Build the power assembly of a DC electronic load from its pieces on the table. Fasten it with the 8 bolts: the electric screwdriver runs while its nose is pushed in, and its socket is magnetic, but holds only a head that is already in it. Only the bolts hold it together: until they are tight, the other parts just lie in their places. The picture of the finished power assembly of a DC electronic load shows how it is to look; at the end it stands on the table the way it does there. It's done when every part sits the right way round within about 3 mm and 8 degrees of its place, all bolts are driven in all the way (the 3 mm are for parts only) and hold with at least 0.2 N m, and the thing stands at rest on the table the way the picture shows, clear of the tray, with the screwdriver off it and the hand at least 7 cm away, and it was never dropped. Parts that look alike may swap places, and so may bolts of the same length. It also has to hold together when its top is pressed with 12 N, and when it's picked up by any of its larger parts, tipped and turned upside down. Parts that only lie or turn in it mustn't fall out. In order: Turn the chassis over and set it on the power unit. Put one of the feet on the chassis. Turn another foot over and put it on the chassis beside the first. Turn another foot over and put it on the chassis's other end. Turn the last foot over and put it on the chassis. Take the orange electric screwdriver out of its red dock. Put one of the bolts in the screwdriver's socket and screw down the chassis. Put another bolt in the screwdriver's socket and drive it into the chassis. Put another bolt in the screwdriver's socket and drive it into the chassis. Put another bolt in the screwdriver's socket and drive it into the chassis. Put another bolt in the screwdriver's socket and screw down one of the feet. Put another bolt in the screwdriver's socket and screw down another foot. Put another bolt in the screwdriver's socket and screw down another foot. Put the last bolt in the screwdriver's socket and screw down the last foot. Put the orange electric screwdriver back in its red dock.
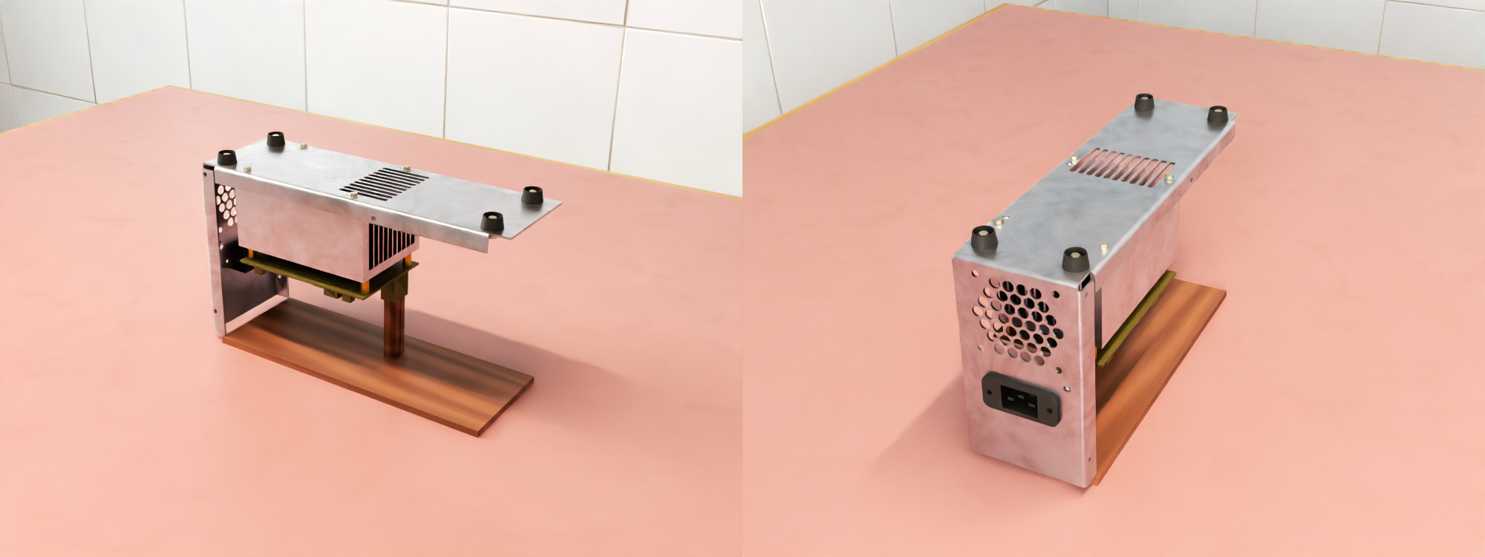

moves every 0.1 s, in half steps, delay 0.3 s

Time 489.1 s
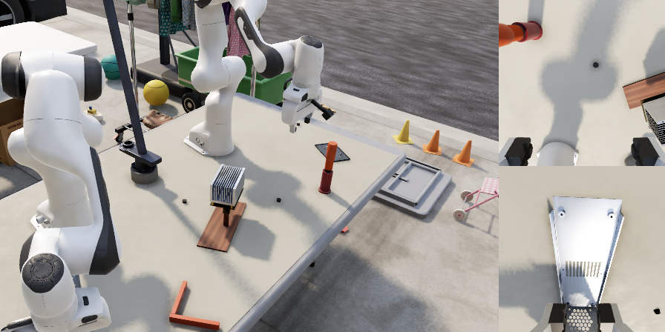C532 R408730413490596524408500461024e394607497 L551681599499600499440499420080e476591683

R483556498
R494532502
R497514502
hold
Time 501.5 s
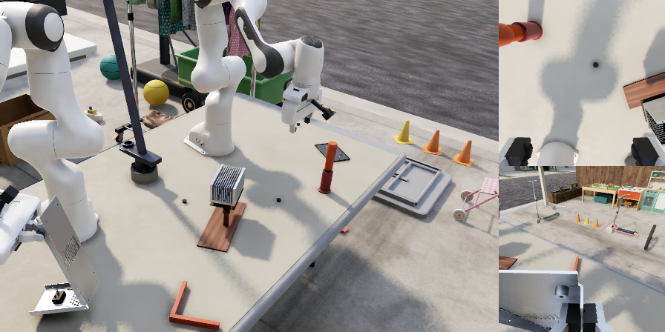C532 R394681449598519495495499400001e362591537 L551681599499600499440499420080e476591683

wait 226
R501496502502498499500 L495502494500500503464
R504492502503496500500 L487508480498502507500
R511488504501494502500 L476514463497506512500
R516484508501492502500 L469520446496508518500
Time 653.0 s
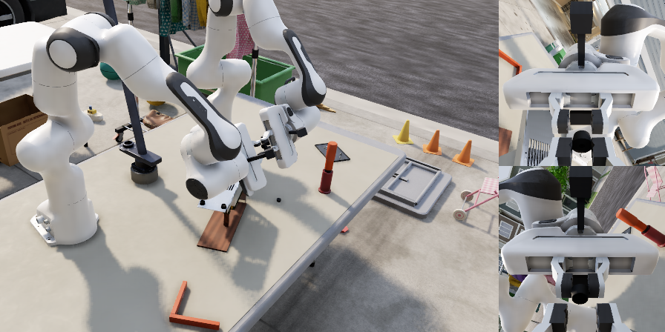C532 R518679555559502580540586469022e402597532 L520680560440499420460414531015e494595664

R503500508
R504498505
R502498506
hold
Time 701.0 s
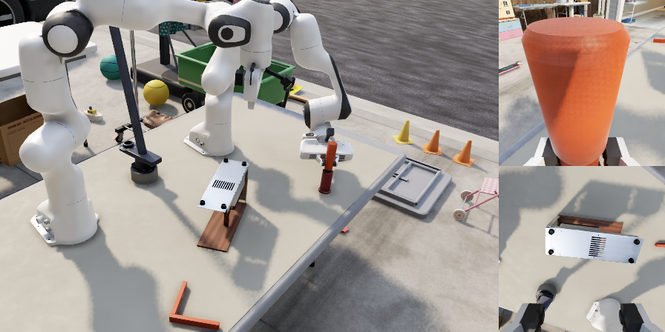C532 R509646564500600499489499401060e390593544 L585726613504518402400501496029e530609675

hold
L497498500
L497486500
L497470500
L500452500
L501440502
L500428500
L500422500
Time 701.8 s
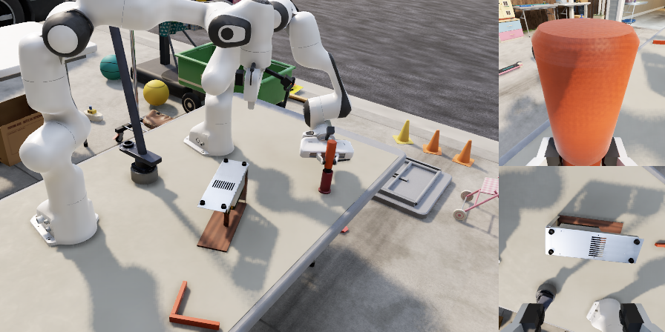C532 R509646564500600499489499401060e390593544 L584724613504518402400501496029e528608676

L497420500
L495422496500502500500
L481426489502506499500
L466434478504512499500
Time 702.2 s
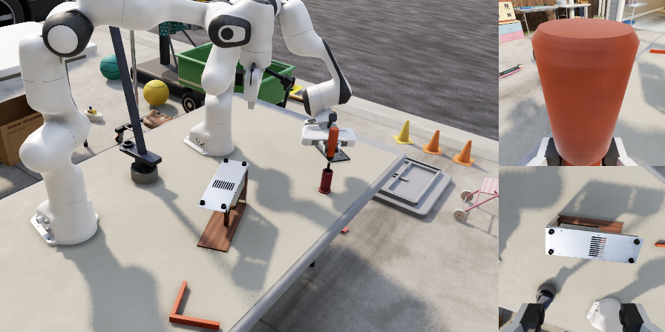C532 R509646564500600499489499401060e390593544 L584710613504518402400501496029e517600677

L445446464506520498500
L426456453507526500500
L415460449507528500500
L415460449504528499500
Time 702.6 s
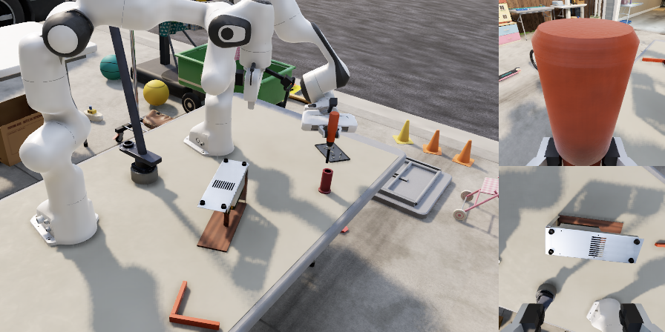C532 R509646564500600499489499401060e390593544 L581695611500519402400501500029e503594679

L418462449502528499500
R504498502500496500500 L420462448503528500500
R512492509500486500500 L417462445501530502500
R521486517500476500500 L417460445498530501500
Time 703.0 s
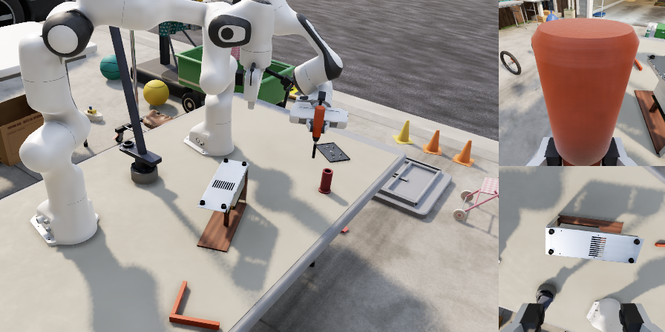C532 R509646564500600499489499401060e390593544 L565686601482524405402501519029e491592679

R527482522500468500500 L416460446496528501500
R531480521500464500500 L418460449494526502500
R534480522500462500500 L425464452492526503500
R536480520500462500500 L434470457492524503500
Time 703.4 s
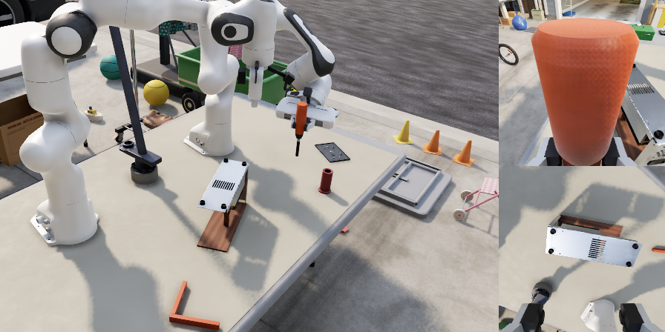C532 R511644565500600499498499400060e393593544 L548678589462524411408500539029e483591679

R535482523500462500500 L449476466492518503500
R533484523500464500500 L466484478495510504500
R532484526500464500500 L486492491
R533486523500464500500 L496498498
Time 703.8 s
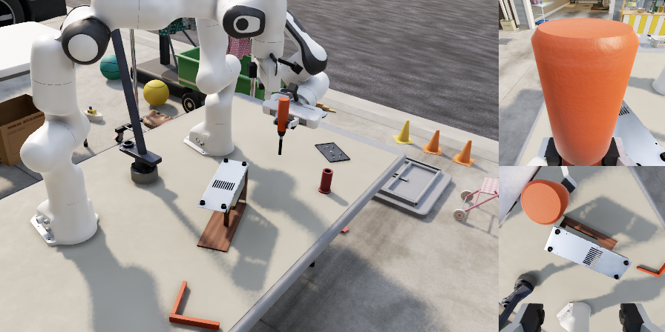C532 R518640570500600499525499403060e401596543 L532671579446520418417501555029e480591678

R533502520500466500500
R528520517500472500500
R514534512500482500500
R504534505 L500498500
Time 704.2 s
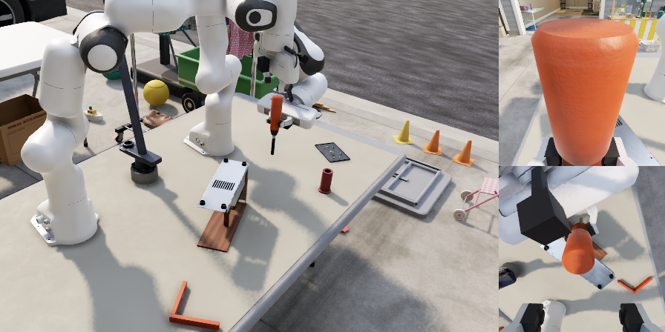C532 R525637575500600499550498414060e410600543 L527669576442517420419501559029e479591678

R500520500
hold
hold
hold
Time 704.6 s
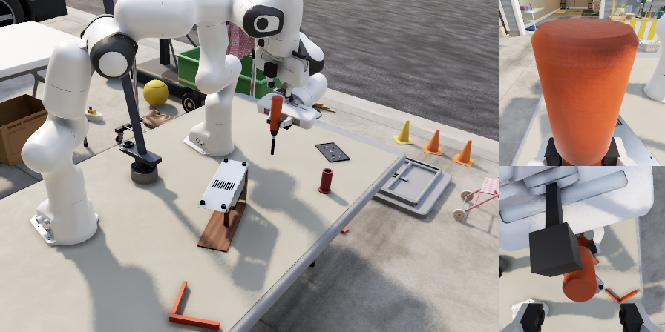C532 R528642578500600498562499422060e414603544 L527669576442517420419501559029e479591678

hold
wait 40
R500510500
R500524503499500498500
R500538503
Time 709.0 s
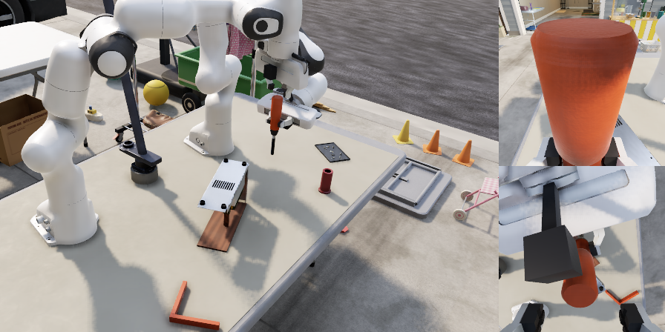C532 R529643577501600498562498422060e414602543 L527669576442517420419501559029e479591678

R498546501
R499546498
R499538498
R500524500
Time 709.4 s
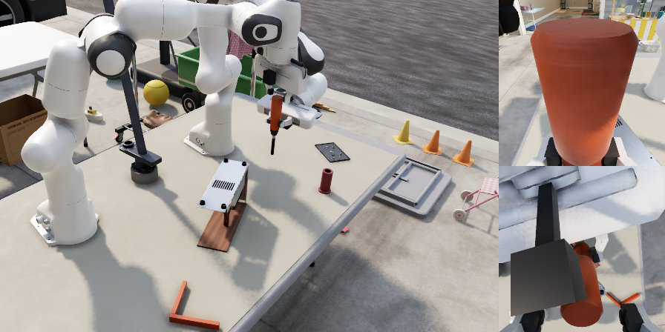C532 R528648578501600498562498422060e413602543 L527669576442517420419501559029e479591678

hold
R500502500
R500500500500500500460
R500500500500500500460
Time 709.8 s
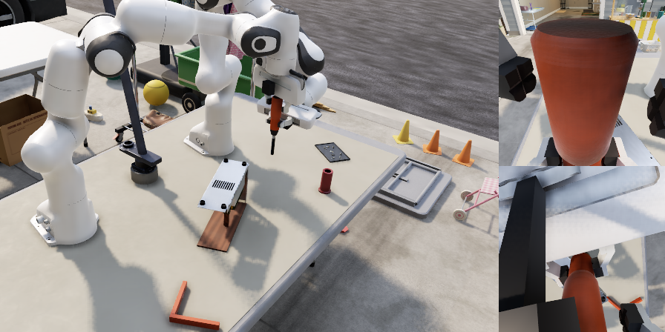C532 R528655578501600498562498422060e413602543 L527669576442517420419501559029e479591678

R500500500500500500460
R500500500500500500460
R500500500500500500462
hold
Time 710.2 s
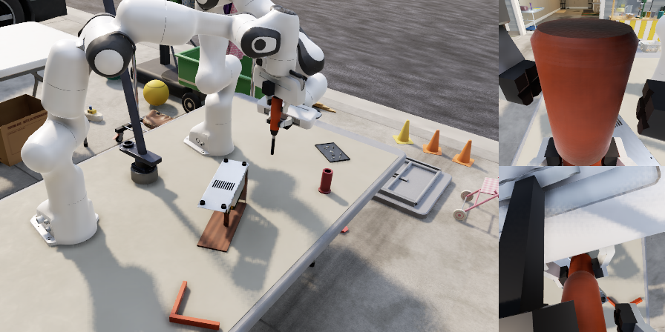C532 R528656578501600498562498422045e413602543 L527669576442517420419501559029e479591678

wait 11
L500500500500500500523
hold
hold
hold
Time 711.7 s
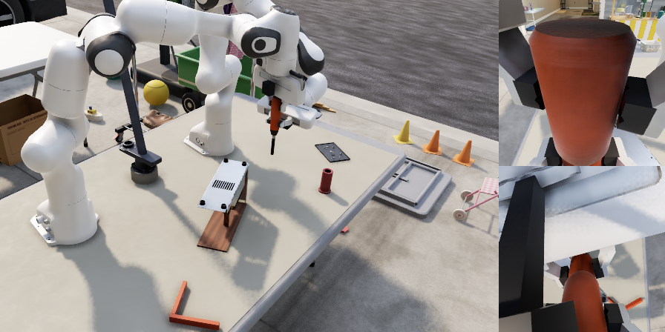C532 R528656578501600498562498422035e413602543 L527669576442517420419501559029e479591678

L506498508
L517494525
L531492544501500502472
L541494557504500502500
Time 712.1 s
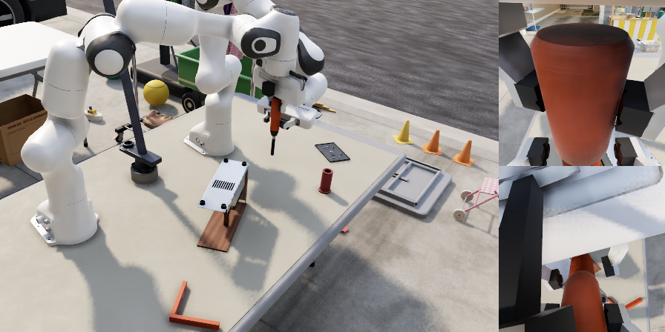C532 R528656578501600498562498422035e413602543 L527669576442517420419501559052e479591678

L546504563511500501500
L551518567522496503500
L552532568532494506500
L549538568536494505500
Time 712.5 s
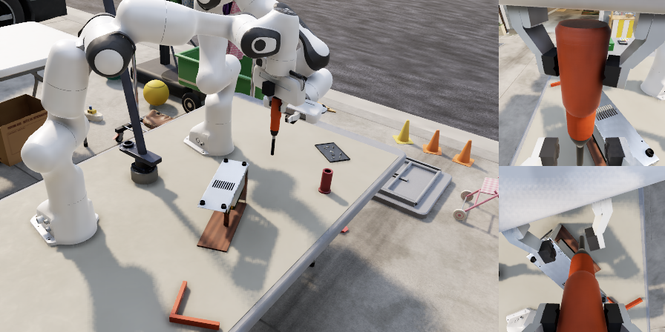C532 R528656578501600498562498422035e413602543 L534668585442519420419499558029e479591680

L548542566538492504500
L547544565538490504500
L547546565538488504500
L547544565538488504500
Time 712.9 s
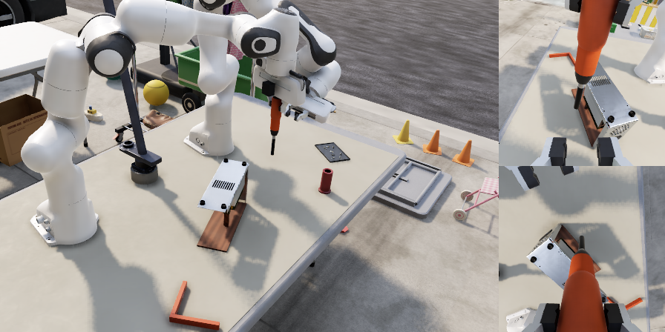C532 R528656578501600498562498422035e413602543 L544674600445534424417484553024e480591681

L547542568538486504500
L546542570537484502500
L548544569536484500500
L549544568537484499500
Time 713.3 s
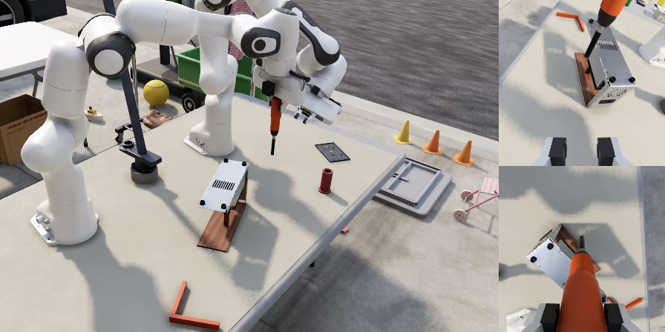C532 R528656578501600498562498422035e413602543 L554683613450551431414468539024e483591681

L551544567537482499500
L552542568534480499500
L551542569534478499500
L549542571536478498500
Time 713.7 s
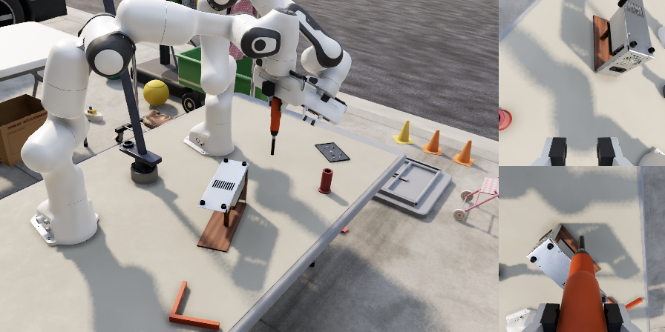C532 R528656578501600498562498422035e413602543 L563691628457567440411460519024e486591681

L549540571535478496500
L549540571532478496500
L548540569531476494500
L546542570532476493500
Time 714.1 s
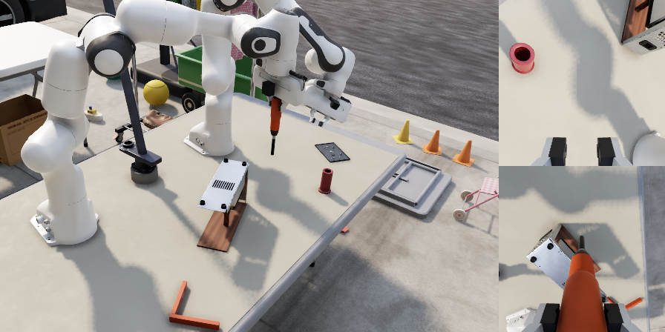C532 R528656578501600498562498422035e413602543 L573700642465581452409458495024e491591682

L548542572531474491500
L549542568531474491500
L550540565528474491500
L551540567527474489500
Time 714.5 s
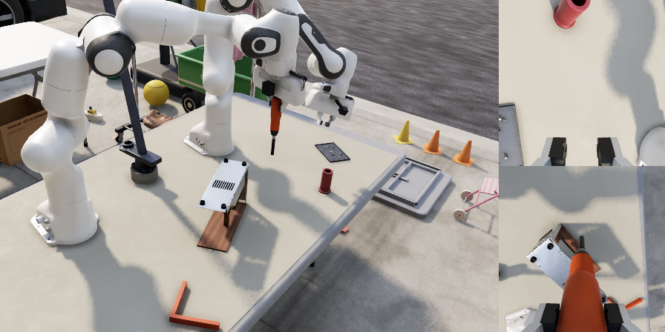C532 R528656578501600498562498422035e413602543 L583708657475591466411465471024e497592682

L550540572527474487500
L548540569527474487500
L547542565525474486500e543516513
L545550559522476486500
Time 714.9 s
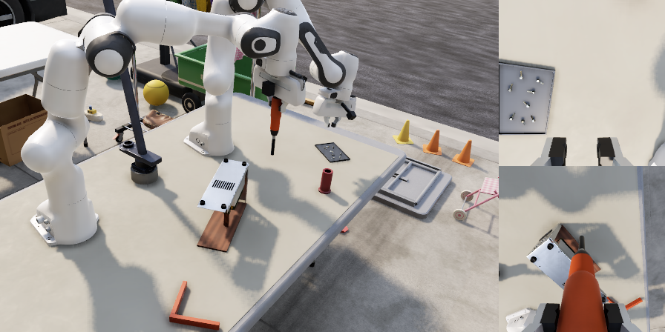C532 R528656578501600498562498422035e413602543 L593716671486597481417478449024e504594683

L536554548517480487500
L521552527511488491500
L507542512
hold
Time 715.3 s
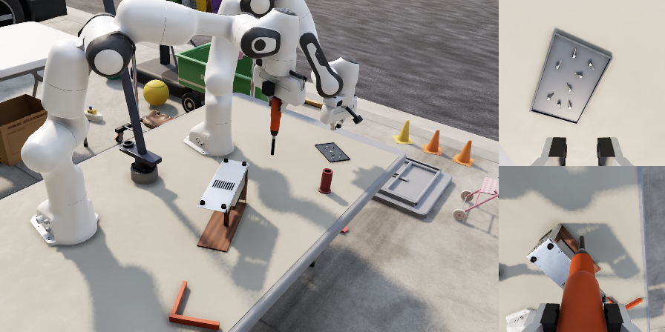C532 R528656578501600498562498422035e413602543 L602725684497600496427495432024e513598685

L500506500
L500500500
hold
hold
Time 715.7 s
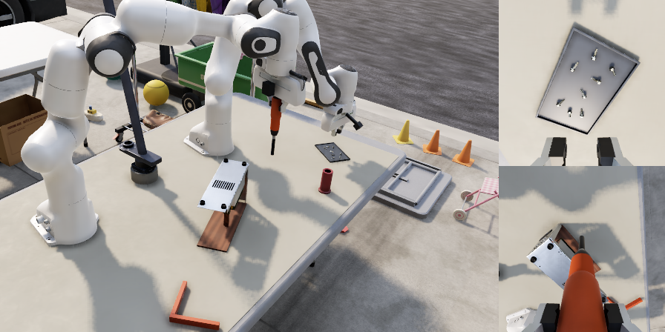C532 R528656578501600498562498422035e413602543 L603732687499600499429499430024e520602685

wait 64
L502502499500494500485
L502510496500482500500
L501516494500470500500
L501518494500464500500
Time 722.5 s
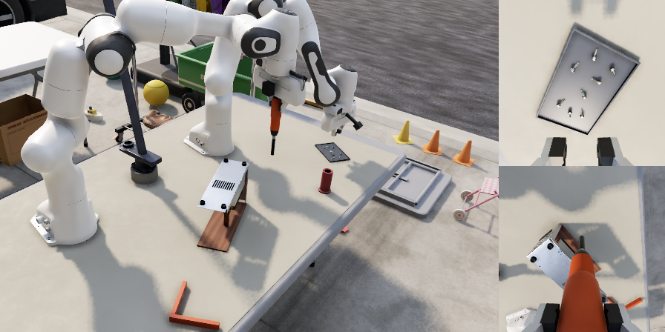C532 R528656578501600498562498422035e413602543 L603732687500600499429499429024e520602685

L502518493500462500500
L501520492500462500500
L501522492500462500500
L502520493500462500500
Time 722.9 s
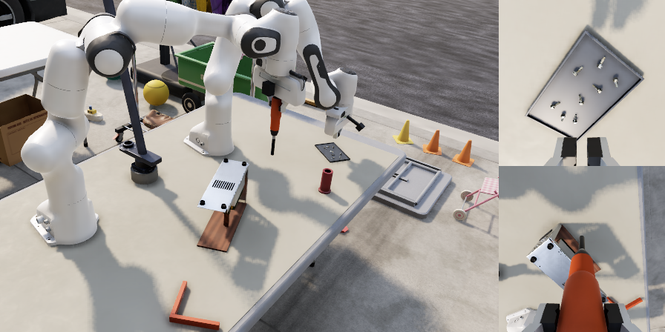C532 R528656578501600498562498422034e413602543 L604735686500600499446499416008e522603684

L502522493500462500500
L502520493500462500500
L501520492500462500500
L502520493500462500500
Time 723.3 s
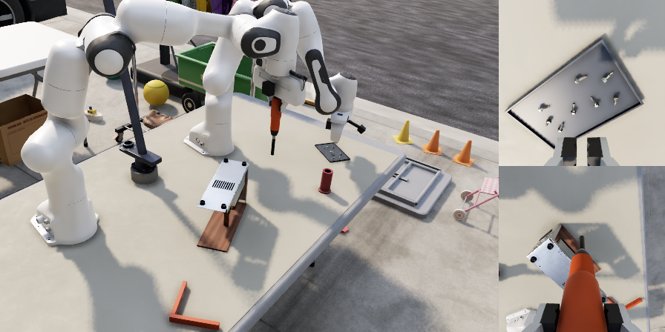C532 R528656578501600498562498422035e413602543 L604739684500600499472499404008e525605682

L502520493500462500500
L502522493500462500500
L502520493502464499500
L501516494502468499500
